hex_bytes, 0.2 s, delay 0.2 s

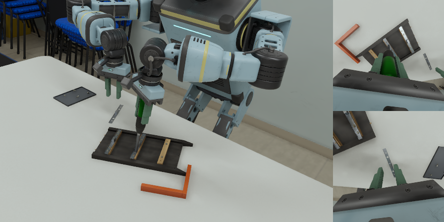R -148 599 1136, 0 100 1, -95 0 31, 30. L -32 543 898, -12 99 2, -52 -8 85, 31. Base. Camera 1461, 4 50 87, 100 -8 0

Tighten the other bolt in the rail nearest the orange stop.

800800800800800800BA97EB7E58007C08357FEFFF800800800
